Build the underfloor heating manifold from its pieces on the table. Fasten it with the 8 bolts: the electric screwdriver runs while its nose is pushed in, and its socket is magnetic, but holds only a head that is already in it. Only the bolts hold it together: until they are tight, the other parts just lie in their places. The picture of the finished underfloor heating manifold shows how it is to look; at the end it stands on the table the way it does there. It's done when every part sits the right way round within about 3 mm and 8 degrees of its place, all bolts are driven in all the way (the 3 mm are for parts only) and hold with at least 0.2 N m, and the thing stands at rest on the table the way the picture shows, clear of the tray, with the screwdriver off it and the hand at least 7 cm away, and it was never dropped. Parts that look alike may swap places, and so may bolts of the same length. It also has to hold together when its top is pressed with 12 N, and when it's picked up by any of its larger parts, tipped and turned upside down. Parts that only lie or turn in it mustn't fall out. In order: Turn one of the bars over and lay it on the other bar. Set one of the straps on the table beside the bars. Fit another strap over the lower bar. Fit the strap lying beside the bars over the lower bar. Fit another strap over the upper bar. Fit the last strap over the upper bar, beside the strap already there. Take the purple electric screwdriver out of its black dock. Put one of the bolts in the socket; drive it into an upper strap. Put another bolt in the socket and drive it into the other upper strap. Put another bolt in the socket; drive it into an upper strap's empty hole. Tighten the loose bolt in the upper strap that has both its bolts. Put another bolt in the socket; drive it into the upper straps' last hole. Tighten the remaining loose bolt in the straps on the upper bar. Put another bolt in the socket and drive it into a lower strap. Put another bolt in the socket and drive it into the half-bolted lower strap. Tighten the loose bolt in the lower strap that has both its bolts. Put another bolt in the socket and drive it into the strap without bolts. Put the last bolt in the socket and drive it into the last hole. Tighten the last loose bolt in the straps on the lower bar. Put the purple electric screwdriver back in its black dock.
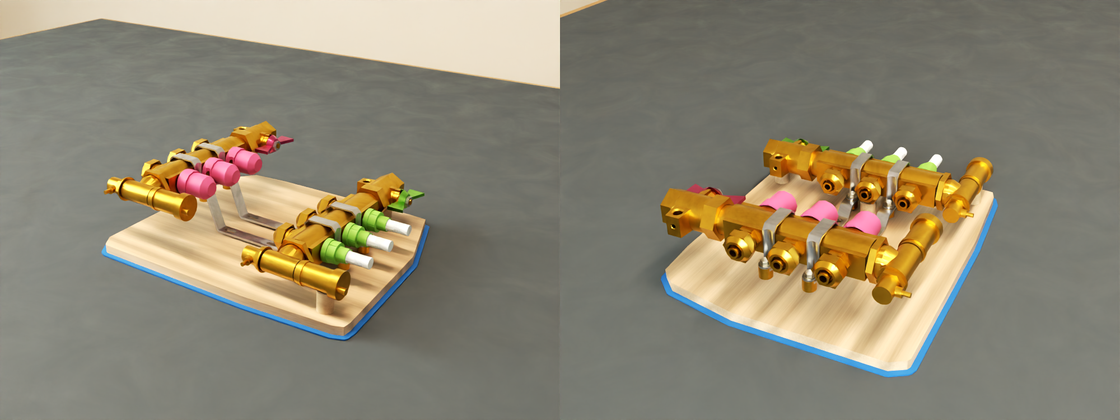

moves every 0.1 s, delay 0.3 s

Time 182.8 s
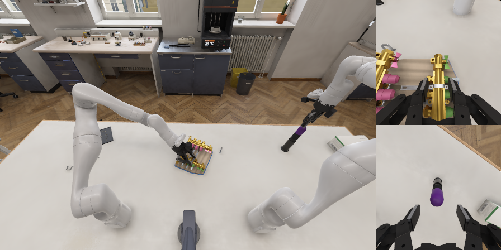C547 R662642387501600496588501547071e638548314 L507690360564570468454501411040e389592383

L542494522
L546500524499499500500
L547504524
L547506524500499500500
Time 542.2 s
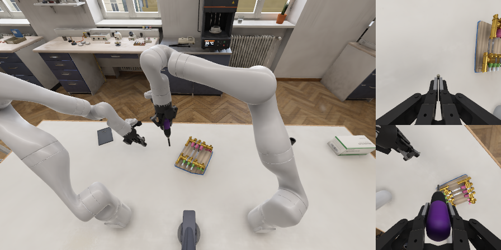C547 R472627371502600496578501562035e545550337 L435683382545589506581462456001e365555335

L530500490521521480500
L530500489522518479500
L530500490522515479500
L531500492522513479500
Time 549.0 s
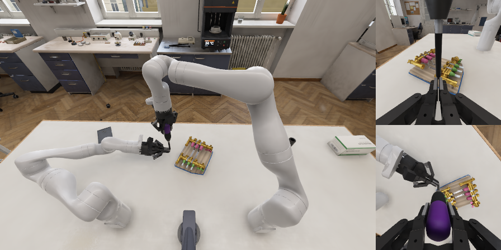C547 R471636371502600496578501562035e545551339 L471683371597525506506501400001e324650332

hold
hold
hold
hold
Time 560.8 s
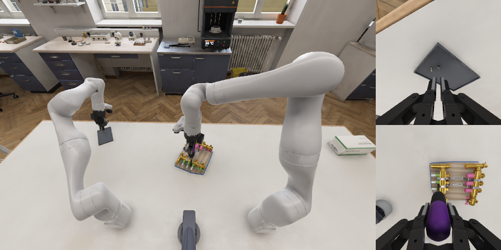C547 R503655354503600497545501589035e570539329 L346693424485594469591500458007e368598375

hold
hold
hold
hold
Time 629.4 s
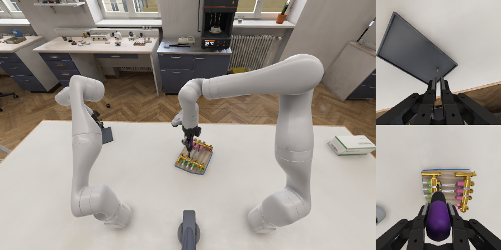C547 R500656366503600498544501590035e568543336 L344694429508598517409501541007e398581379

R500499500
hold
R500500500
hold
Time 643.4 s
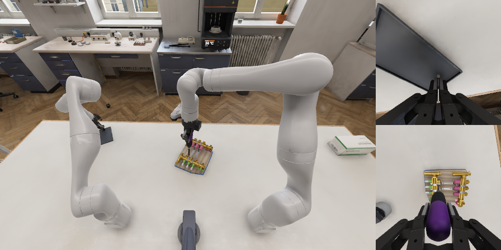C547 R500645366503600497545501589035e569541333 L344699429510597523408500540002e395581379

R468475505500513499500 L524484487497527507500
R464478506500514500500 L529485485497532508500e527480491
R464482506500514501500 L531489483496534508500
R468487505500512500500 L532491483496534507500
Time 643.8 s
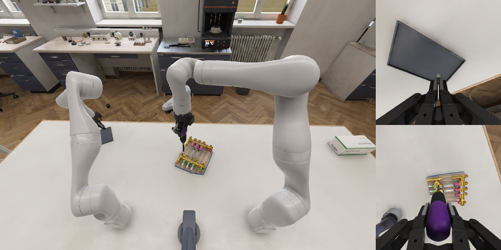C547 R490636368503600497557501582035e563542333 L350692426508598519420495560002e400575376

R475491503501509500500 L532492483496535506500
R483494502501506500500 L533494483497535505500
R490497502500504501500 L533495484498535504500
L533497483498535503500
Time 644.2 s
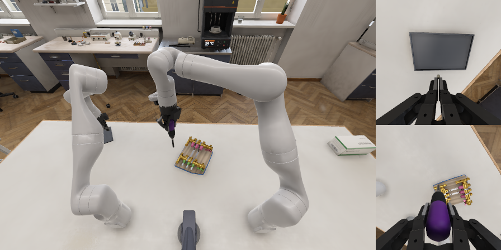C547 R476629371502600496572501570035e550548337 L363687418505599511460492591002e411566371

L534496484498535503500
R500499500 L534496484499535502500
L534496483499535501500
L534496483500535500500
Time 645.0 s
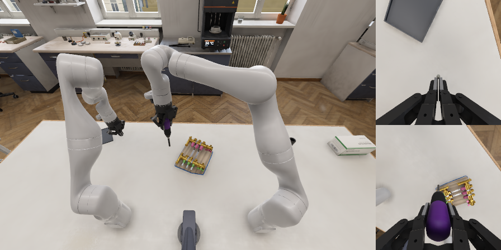C547 R472628371501600496575502566035e546550337 L392684403504600504561495579002e421550355

L533499486503533496500
L531499486504532495500e476491483
L530498486505531493500e467492483
L530497486506530492500e463495484
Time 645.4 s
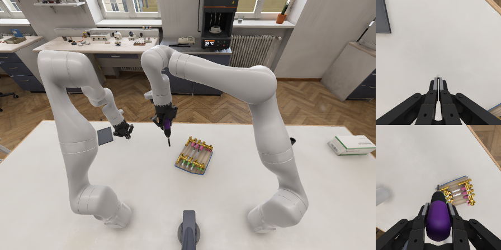C547 R472628371501600496575502566035e546550337 L406683396510599503592490539002e419545347

L530497486506529492500e463497486
L529498486507528491500e461501488
L528499487508526490500e458505491
L528500487508525489500e454510494
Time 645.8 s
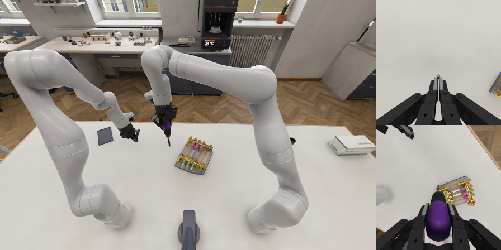C547 R472628371501600496575502566035e546550337 L419682390520598503598480492002e407542341

L528500488509524489500e449515496
L527500488510524488500e444521497
L528501488512524486500e437530499
L530501488514524484500
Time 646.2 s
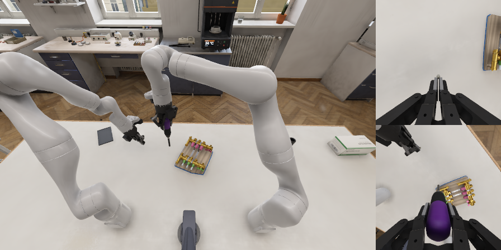C547 R472628371501600496575502566035e546550337 L431682384534594504583472452002e391543337

L533500487516524482500
L535500487517523481500
L536500487519521480500
L538499487520520479500
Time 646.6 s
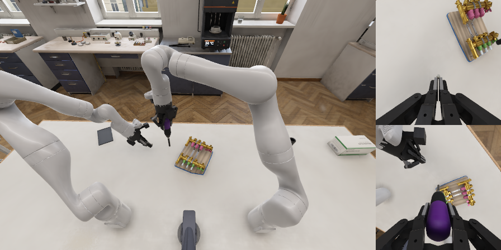C547 R472628371501600496575502566035e546550337 L444682379553584505553471421002e368554337

L537499489519516480500
R500499500500500499500 L534500491516513482500
L527501494512509487500
L519501496507505492500
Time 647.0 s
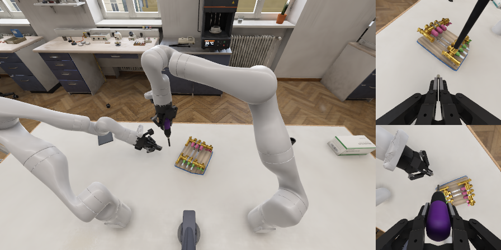C547 R472628371501600496575502566035e546550337 L460681374577564506518487403002e344579341

L511501497503502496500
L504500498501501498500
hold
hold
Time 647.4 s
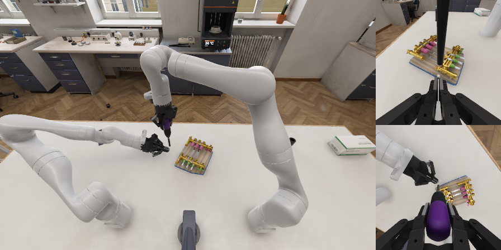C547 R472628371502600496575501566035e545551337 L470682372587549505506500400002e334605346

L500501500
hold
hold
hold
hold
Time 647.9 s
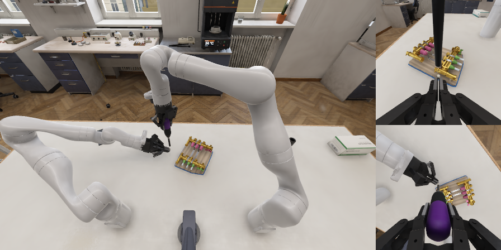C547 R472628371502600496575501566035e545551337 L471682371587548505505501400002e334607346

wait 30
R500501500
R500503500
R500507500
R499511500e503502505
R499512500
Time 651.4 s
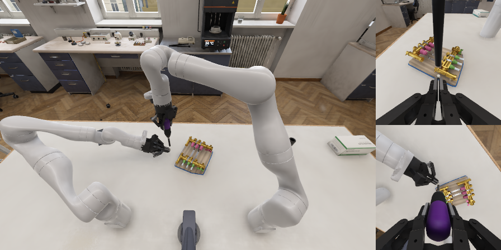C547 R472628371502600496575501566035e545551337 L471682371587548505505501400002e334607346

R500510499
R499506499
R500504500 L500499500
R500502500
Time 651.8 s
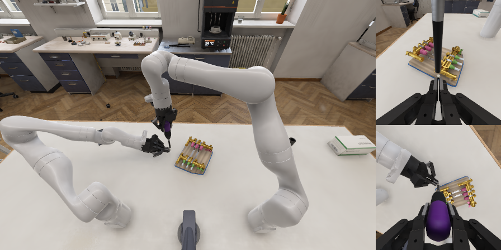C547 R472633371502600496575501566035e546552339 L471682371587548505505501400002e334607346

R500501501
R500500500
R500500499
hold
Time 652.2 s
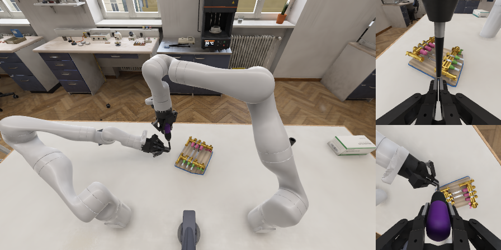C547 R472635371502600496575501566035e546552339 L471682371587549505505501400002e334607346

R501499501
hold
R500499502
R498499501
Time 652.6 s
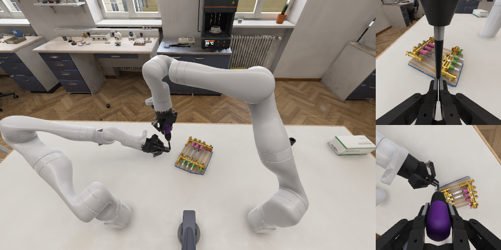C547 R472636371502600496575501566035e546552339 L471681371587548505505501400002e334607346

R498499500
R499499499 L500500500
R500500499
hold
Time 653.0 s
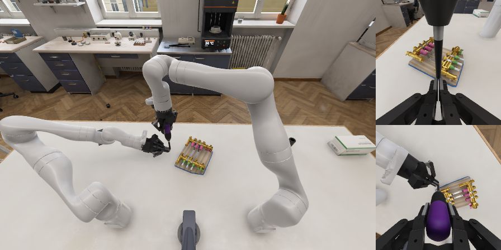C547 R472636372502600495575501566035e545552340 L471682371587548505505501400002e334607346

R500500500500500501500
hold
hold
hold
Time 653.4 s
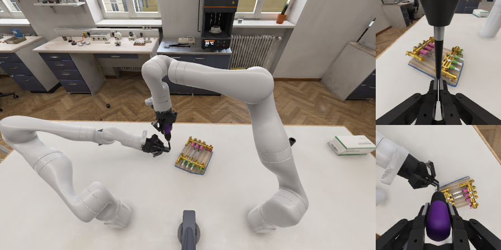C547 R471636371502600496575501566035e545552339 L471682371587548505505501400002e334607346

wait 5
L500500500500500500514
hold
hold
R500499500 L499500500
L496500500500500500487
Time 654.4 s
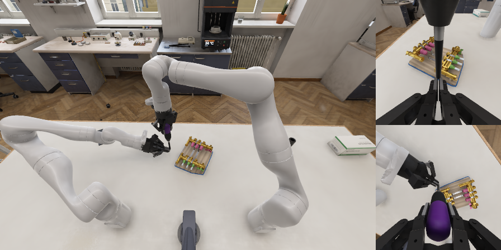C547 R471636371502600496575501566035e546552339 L471682371587549505505501400002e334607346

R501495500 L489500500
R501493499 L481499500500500500540
R506491497500497500500 L473495499500500500540
R513491493500494500500 L467491497500500500540
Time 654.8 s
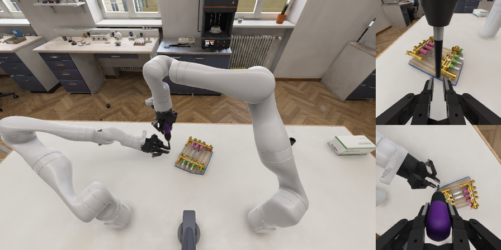C547 R471636371501600496575502566035e546552339 L470682371587549505505501400010e333607346

R522495488500490500500 L462487497500500500540
R529501483500486500500 L459485497500500500536
R534513482500485500500 L461485498
R535523483500485500500 L467487497
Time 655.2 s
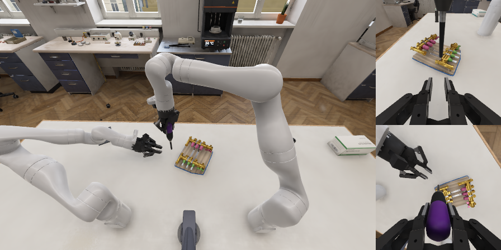C547 R475633369502600496571501571035e549549338 L457679370587549505506501400035e326607333

R531528484499486499500 L476490498
R524526487499489499500 L484494499
R516521492499493500500 L492497500
R509515496500496500500 L497499500
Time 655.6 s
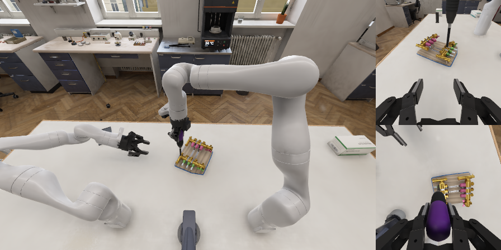C547 R490641361502600497553501585035e562542332 L442673369587549506506501400060e320605314

R504507498
hold
hold
hold
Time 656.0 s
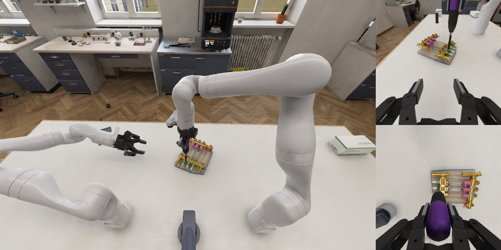C547 R495649358503600497545501589035e566541331 L438672369587549506506501400060e320604310

hold
hold
hold
hold
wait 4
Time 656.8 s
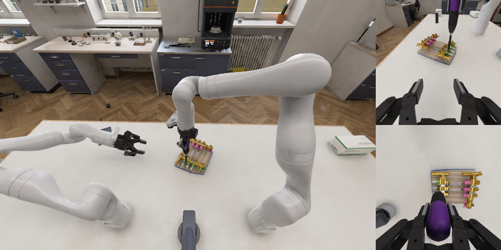C547 R496649357503600497545501589035e566541331 L438672369587549505506501400060e320604310

hold
hold
hold
hold
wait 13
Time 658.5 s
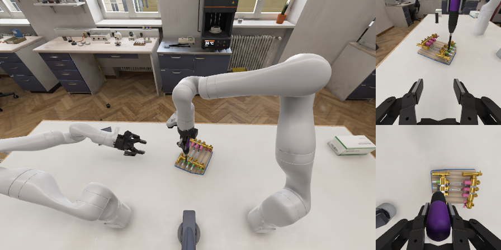C547 R496649357503600497545501589035e566541331 L438672369587549505506501400060e320604310

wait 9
R500500500
R500502501
R501505501
R501508500
R501509499
R500507500
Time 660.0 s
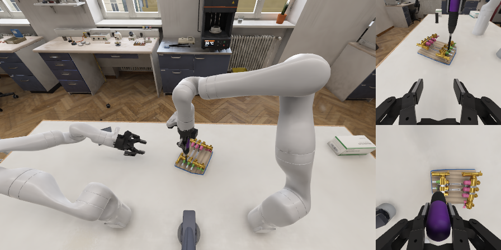C547 R496650358503600497545501589035e566541332 L438672369587549505506501400060e320604310

R500505500
R500503500
hold
hold
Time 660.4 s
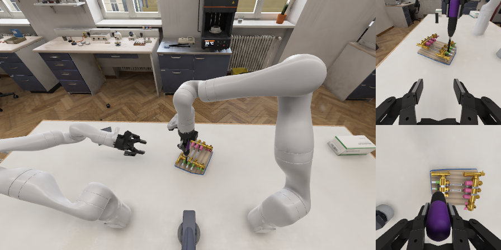C547 R496654358503600497545501589035e566541333 L438672369587549505506501400060e320604310

R500499500
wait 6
R500500500
R500502500
hold
hold
hold
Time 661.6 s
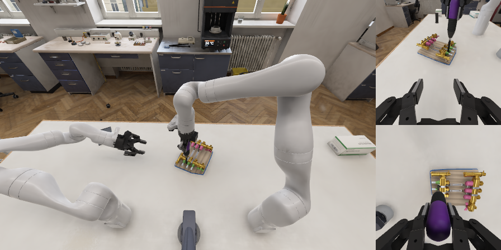C547 R496655358503600497545501589035e565542333 L438672369587549505506501400060e320604310

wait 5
R500501500
R500502500
R500504500
R501505499
R501505499
hold
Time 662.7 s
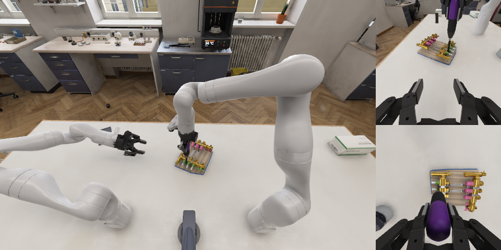C547 R496656358503600497545501589035e565542333 L438672369587549505506501400060e320604310

R501505500
hold
hold
hold
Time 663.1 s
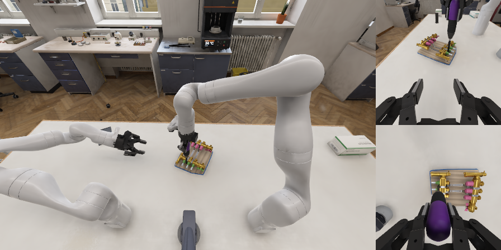C547 R496656357503600498545501589035e565542333 L438672369587549505506501400060e320604310

hold
hold
hold
R501504499
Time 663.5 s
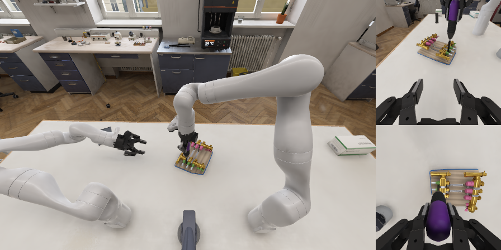C547 R496656358503600497545501589035e565542333 L438672369587549505506501400060e320604310

hold
hold
R501504500
hold
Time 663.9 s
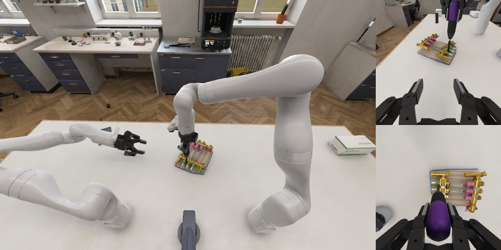C547 R496656357503600498545501589035e565542333 L438672369587549505506501400060e320604310

hold
hold
R501504500
hold
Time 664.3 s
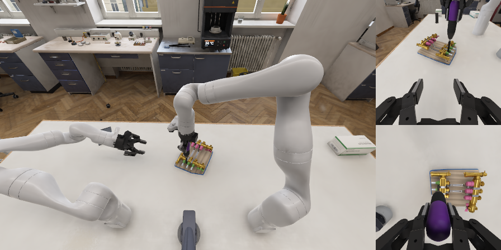C547 R496657358503600497545501589035e565542334 L438672369587549505506501400060e320604310

R501504499
R501504499
R501504499
hold
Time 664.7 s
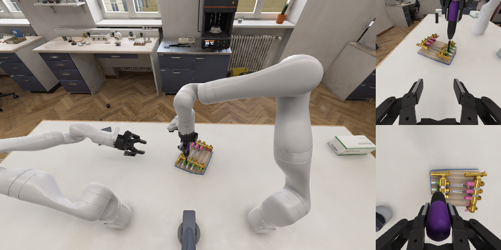C547 R496657358503600497545501589035e565542334 L438672369587549505506501400060e320604310

hold
R501505500
hold
hold
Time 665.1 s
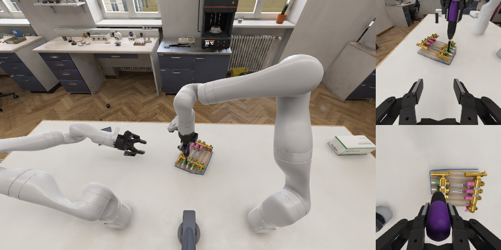C547 R496657357503600498545501589035e565542333 L438672369587549505506501400060e320604310

hold
hold
hold
hold
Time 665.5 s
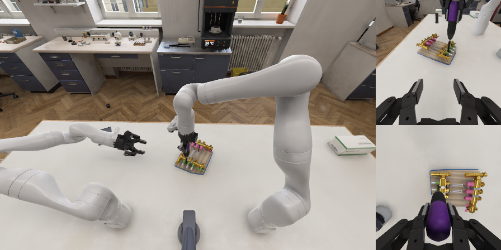C547 R496657357503600497544501590035e565542334 L438672369587549505506501400060e320604310

hold
R501502500
R500500501
R500499501
R500499500
R500500500500500500500
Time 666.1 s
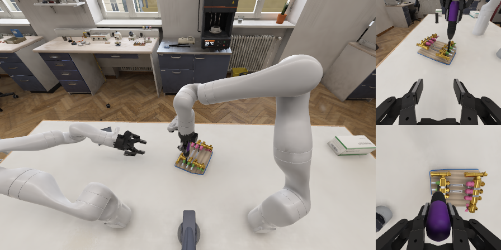C547 R496657358503600497545501589035e565542334 L438672369587549505506501400060e320604310

R500500500
hold
hold
hold
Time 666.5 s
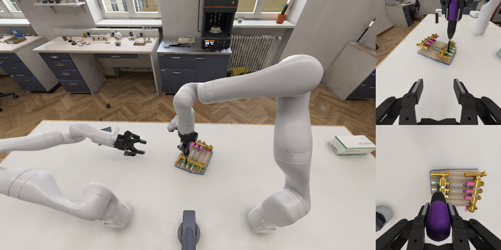C547 R496656358503600497545501589035e565542334 L438672369587549505506501400060e320604310

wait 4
R501499500
R501496500
R501492500
R500487501
R500483502
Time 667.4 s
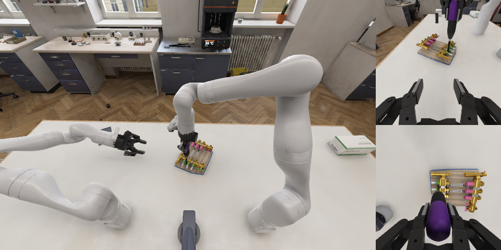C547 R496656358503600497545501589035e565542334 L438672369587549505506501400060e320604310

R502485506
R505487511
R508491516
R508496515
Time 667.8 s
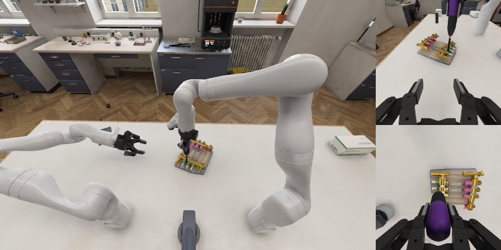C547 R496652358503600497545502589035e566541332 L438672369587549505506501400060e320604310

R506500513
R504501508
R503501505
hold
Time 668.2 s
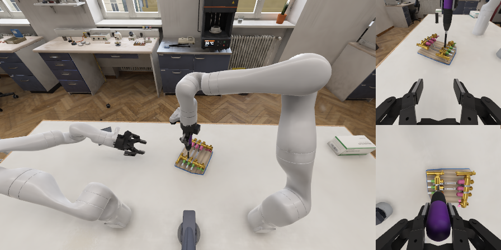C547 R499648363503600497545501589035e568541333 L438672369587549505506501400060e320604310

hold
hold
hold
hold
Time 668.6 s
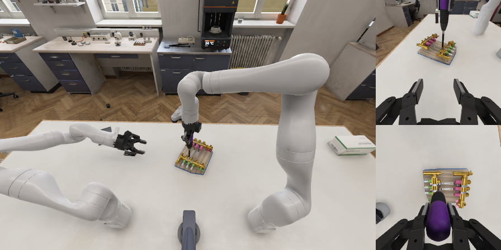C547 R500649366503600497545501589035e569541334 L438672369587549505506501400060e320604310

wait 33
R500502500
R499506500e501503506
R500510500
R500511500
R500509501
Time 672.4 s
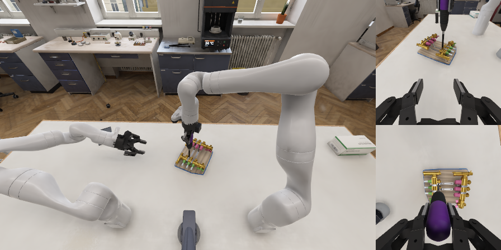C547 R500650366503600497545501589035e569541334 L438672369587549505506501400060e320604310

R500508501
R500506500
R500505499
R501504500
